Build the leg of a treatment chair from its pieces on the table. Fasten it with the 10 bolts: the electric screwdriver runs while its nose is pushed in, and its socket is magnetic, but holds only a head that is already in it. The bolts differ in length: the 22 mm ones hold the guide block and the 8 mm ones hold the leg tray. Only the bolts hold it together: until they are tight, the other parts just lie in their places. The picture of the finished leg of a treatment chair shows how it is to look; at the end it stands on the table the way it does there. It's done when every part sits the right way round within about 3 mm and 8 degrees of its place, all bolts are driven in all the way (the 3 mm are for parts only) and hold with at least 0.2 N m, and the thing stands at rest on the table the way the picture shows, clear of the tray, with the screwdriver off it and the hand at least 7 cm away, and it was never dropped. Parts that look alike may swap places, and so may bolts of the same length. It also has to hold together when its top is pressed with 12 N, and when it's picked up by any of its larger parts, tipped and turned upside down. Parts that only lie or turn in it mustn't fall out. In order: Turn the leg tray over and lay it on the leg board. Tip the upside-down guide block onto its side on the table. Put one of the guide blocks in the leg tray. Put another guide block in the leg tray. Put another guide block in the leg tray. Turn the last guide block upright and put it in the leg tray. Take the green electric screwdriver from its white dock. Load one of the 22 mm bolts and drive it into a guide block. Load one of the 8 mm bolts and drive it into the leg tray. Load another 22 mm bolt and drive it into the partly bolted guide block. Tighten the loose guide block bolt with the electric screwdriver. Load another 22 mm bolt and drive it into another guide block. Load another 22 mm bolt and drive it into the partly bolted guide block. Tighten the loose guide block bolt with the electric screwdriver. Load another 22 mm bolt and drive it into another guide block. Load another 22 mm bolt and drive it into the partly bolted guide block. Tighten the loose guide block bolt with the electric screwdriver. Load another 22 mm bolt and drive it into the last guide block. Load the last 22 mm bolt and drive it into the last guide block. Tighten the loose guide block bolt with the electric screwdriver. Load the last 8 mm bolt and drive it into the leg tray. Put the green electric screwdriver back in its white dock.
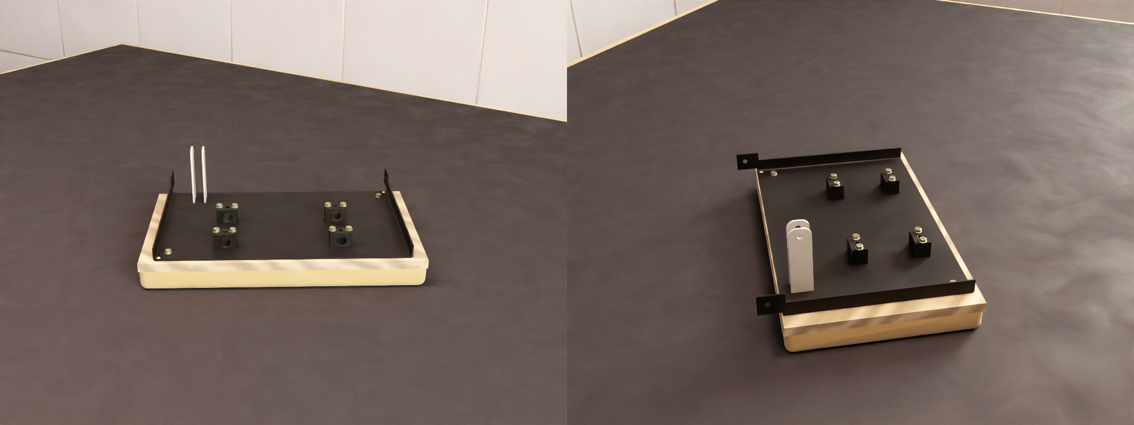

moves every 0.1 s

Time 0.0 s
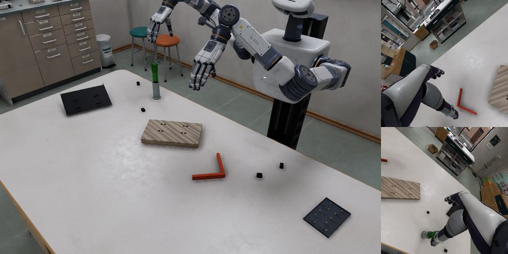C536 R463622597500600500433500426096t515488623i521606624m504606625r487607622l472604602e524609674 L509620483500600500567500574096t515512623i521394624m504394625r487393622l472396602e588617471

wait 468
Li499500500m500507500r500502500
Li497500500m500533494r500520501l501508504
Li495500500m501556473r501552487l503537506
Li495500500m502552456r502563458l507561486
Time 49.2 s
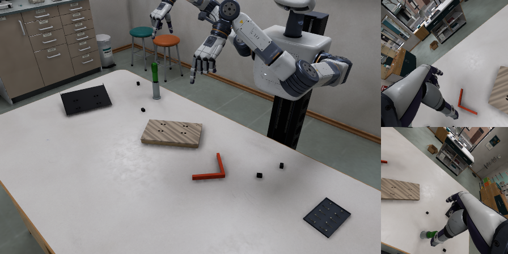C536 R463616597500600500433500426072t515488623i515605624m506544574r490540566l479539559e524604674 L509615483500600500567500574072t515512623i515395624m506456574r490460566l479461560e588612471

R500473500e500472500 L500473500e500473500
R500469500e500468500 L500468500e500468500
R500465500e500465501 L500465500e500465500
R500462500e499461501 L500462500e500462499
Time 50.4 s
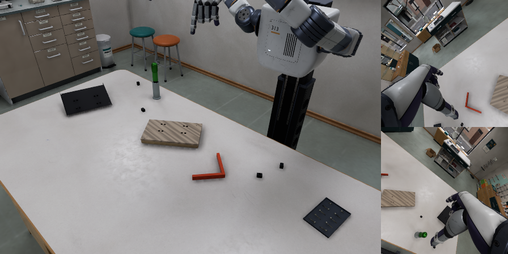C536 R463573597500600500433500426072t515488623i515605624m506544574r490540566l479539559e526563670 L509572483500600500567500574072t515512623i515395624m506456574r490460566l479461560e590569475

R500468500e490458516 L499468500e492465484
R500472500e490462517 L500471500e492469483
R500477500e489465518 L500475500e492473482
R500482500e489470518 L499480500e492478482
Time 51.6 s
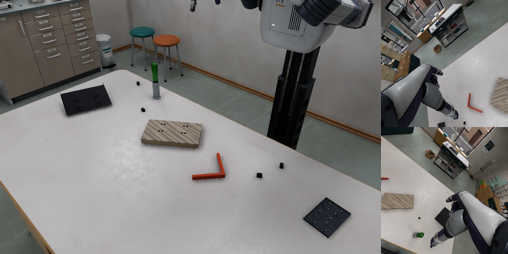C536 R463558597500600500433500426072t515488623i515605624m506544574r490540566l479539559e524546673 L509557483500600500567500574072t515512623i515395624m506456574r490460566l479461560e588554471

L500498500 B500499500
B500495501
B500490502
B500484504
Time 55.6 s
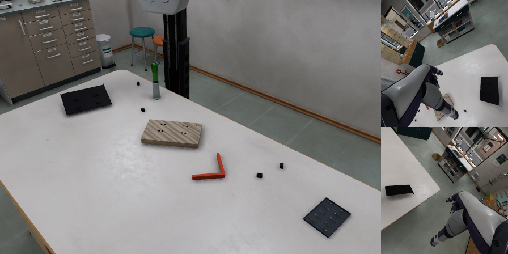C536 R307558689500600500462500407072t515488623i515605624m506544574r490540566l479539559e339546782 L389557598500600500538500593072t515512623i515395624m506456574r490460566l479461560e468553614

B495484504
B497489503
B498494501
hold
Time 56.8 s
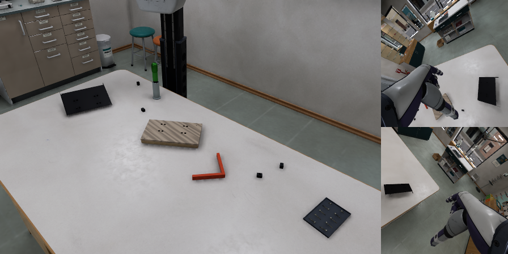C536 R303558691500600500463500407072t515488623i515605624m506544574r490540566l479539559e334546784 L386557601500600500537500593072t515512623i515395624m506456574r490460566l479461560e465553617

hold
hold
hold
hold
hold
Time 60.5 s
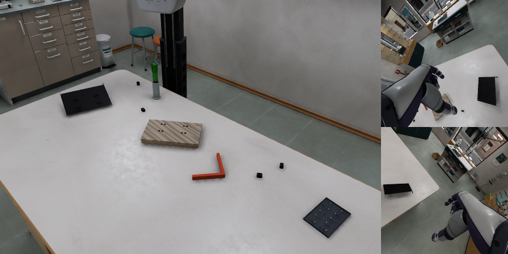C536 R304560691500600500462500408057t515496624i515592625m506544574r490540566l479539559e334546784 L385558600500600500538500592057t515504624i515408625m506456574r490460566l479461560e465554617

R511538487500506500500t500510497i501486483 L487539489500506500500t500490497i501514483e513503494
R514547484500508500500t500511491i501488485 L484548487500508500500t500489491i501512485e511509493
R515551483500509500500t501513483i501490489 L483551485500509500500t501487483i501510489
R514551483500509500500t501510485i501491497 L482552485500509500500t501490485i501509497
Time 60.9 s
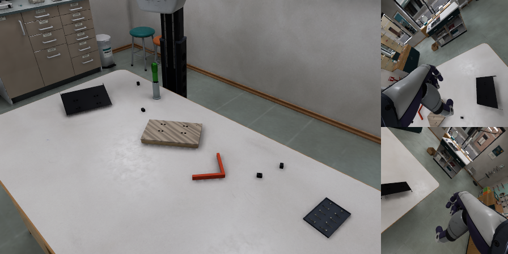C536 R309579684500600500451500413031t516513613i516575608m506544574r490540566l479539559e335546786 L379578595501600500548500588032t516487613i516425608m506456574r490460566l479461560e469557615

R514551484500509500500t501511490i502488500 L482553485500509501500t501489490i502512500e498529496
R513550482500508500500t500510497i501489500e491499489 L482553487500509501500t500490497i501511500
R511550479500508500500t501511499i501495500 L485553493500509501500t501489499i501505500
R509547474499508500500t501509500i500497500 L488552500500509500500t501491500i500503500
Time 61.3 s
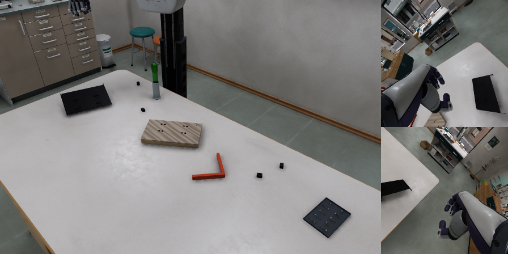C536 R313596678500600500443500418016t517523607i518564608m506544574r490540566l479539559e332546781 L373595591500600500557500582016t517477607i518436608m506456574r490460566l479461560e468568613

R508548470499508500500t501507500 L491555507500509500500t501493500
R506544467500508500500t500502500i500498499 L492554511500509500500t500498500i500502499
R505544466500508500500t500504497i502490495m500500498r500501498l500501499 L492554513500509501500t500496497i502510495m500500499r500500498l500500498
R504544466500508501500t501511493i503484491m500500497r500500497l501500497 L492555513500509501500t501489493i503516491m500500497r500500497
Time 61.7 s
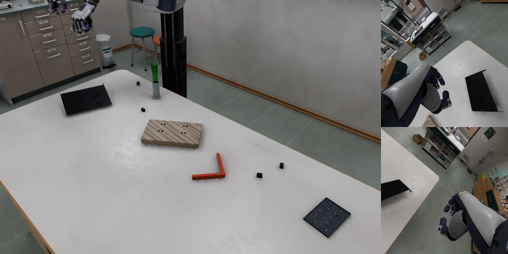C536 R316614666501600500435501424007t517530606i518561607m506544574r490540566l479539559e319561767 L370617594500600500567500574008t517470606i518439607m506456574r490460566l479461559e469581613

R505544467500508501500t502513493m500500497r500500497l501500497 L493554514500509500500t502487493m500500497r500500497l501500497
R505544467500508500500t500498502i498508504m500500502r500500502l500500501 L494552516500509500500t500502502i498492504m500500502r500500501l500500501e501526504
R505544466500507500500m500500502r500500502l500500502 L496549520500508500500m500500502
R504542466500507501500m500500502 L499545524500508501500m500500502
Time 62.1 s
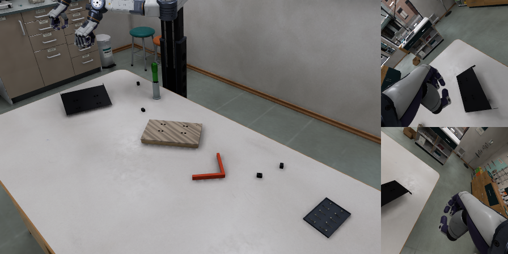C536 R318631653501600500427501432002t518534605i518559606m506544573r490540565l479539558e315593751 L367637600501600500575500566002t518466605i518441606m506456573r490460565l479461559e469592614

R503539465500506501500m500500501r500500501l500500501e508547460 L502541527500507501500m500500501
R501536463500506501500 L503540529500507500500
R499533462500506501500 L504539530500507500500
R499532463500506501500 L503538530500507500500
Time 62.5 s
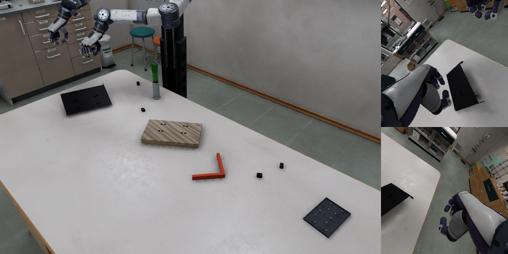C536 R318645639500600500421500438007t518531606i518563608m506544574r490540566l478539559e319610735 L368653611500600500581500558007t518469606i518437608m506456574r490460566l479461559e471602616

R498532464500505501500 L503539529500506500500
R499531464499505500500 L502539530500506500500
R499531464499505500500 L503539530500506500500
R499531463500506500500 L503540528500506500500
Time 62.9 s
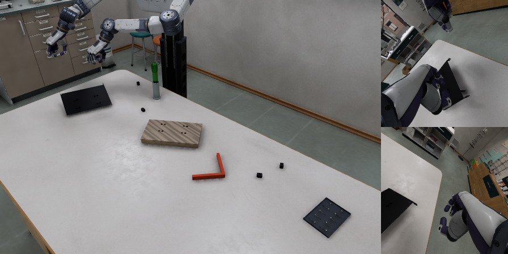C536 R318659623501600500417501445007t518531606i518563608m506544574r490540566l478539559e325620721 L369670624500600499586500550007t518469606i518437608m506456574r490460566l479461559e472611620

R498532463500505501500 L502542522500505500500
R498531463500505501500 L501544515501504500500
R498532463499505501500 L501546507
R498533467499505500500e520506466 L500543502e497517513
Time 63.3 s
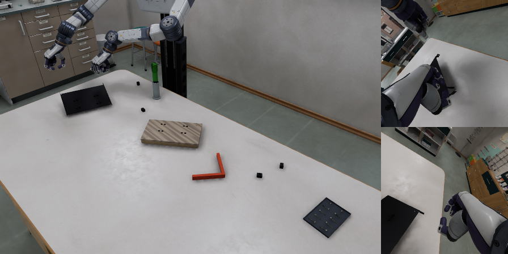C536 R317672608500600500413500451007t518531606i518563608m506544574r490540566l478539559e333625706 L370687630501600500589499546007t518469606i518437608m506456574r490460566l479461559e472620625

R498536474499504500500 L500535500
R498539483499503500500 L500523500
R498544492 L500512500
R499542498
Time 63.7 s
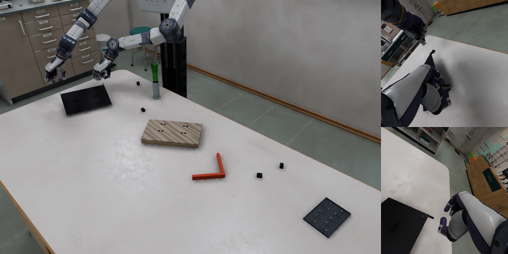C536 R317687602501600500411500454007t518531606i518563608m506544574r490540566l478539559e341628697 L370696630501600500589499546007t518469606i518437608m506456574r490460566l479461559e470624629

R499535500
R499523500
R499512501
R499504501
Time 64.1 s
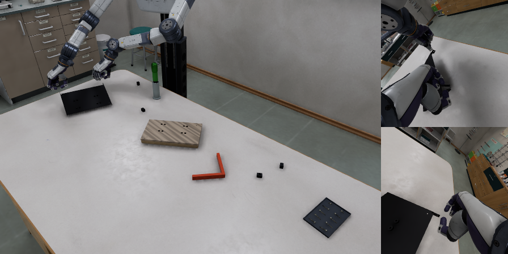C536 R317695602500600500411500454007t518531606i518563608m506544574r490540566l478539559e344631696 L369696630500600500589499546007t518469606i518437608m506456574r490460566l479461559e470624629

hold
hold
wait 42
R500502499 L501502499
R500505498 L501506497
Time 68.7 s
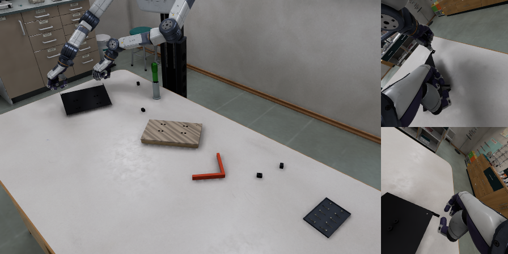C536 R316696602500600499411500454007t518531606i518563608m506544574r490540566l478539559e344631696 L370696630500600500589499546007t518469606i518437608m506456574r490460566l479461559e470624629

R501509495 L501511495499499501500
R502512493501500501500 L501515495
R502513493 L501515496
R501512495 L500513498
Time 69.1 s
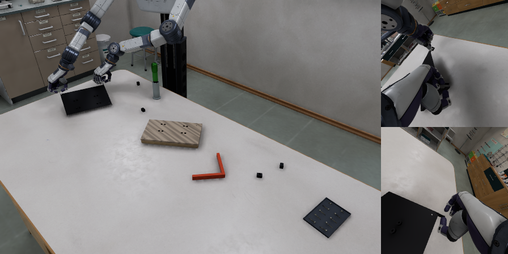C536 R317700600500600500411500453007t518531606i518563608m506544574r490540566l478539559e347631692 L370701628500600500588500547007t518469606i518437608m506456574r490460566l479461559e470626631

R500510497 L500509499
R500509499 L500507500
R500508500 L500505500
R501506500
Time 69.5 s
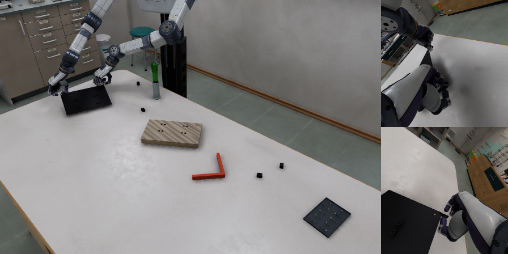C536 R317704599500600500411500453007t518531606i518563608m506544574r490540566l478539559e349631690 L370704628500600500588501547007t518469606i518437608m506456574r490460566l479461559e470627632

hold
R500502501
Rt500501500i500499500 Lt500499500i500501500
Rt500505500i501495500 Lt500495500i501505500
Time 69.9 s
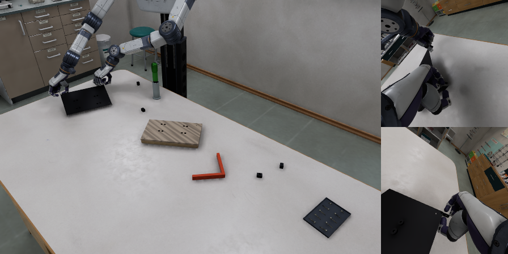C536 R317705599500600500411500454006t518532606i518562608m506544574r490540566l478539559e350632690 L370704628500600499588501547007t518468606i518438608m506456574r490460566l479461559e470628632

hold
Ri501495500 Li501505500
Ri500495500 Li500505500
Rt500501500i500495500 Li500505500
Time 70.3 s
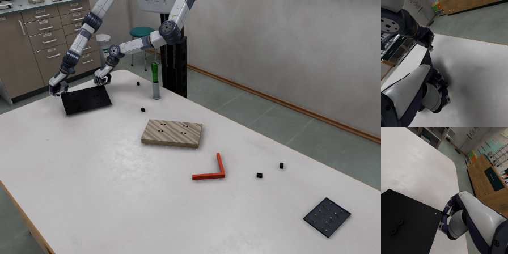C536 R317705599500600500411500454000t518536606i519557608m506544574r490540566l478539559e350632690 L370704628500600499588501547000t518464606i519443608m506456574r490460566l479461559e470628632

Rt500496500i500495500 Lt500504500i500505500
Rt500498500i500499499 Lt500502500i500501499
Rt500504498i501495497m500500499r500500499l501500499 Lt500496498i501505497m500500499r500500499l500500499
Rt501511495i502491494m500500497r500500497l501500497 Lt501489495i502509494m500500497r500500497l501500498
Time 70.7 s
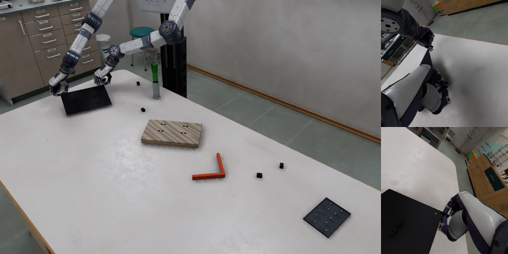C536 R317705599500600500411500454000t518537605i519552607m506544573r490540566l479539559e350632690 L370704627500600499588501547000t518463605i519447607m506456574r490460565l478461559e470628632

Rt502515492i503487492 Lt502485492i503513491l501499497
R500499499m500500497r500500497 Lm500500497r500500497
Rt502513493i503488492m500500497r500500497l501500498 Lt502488494i503513492m500500497r500500497l501500497
Rt502514492m500500497l501500498 Lm500500497r500500497l500500498
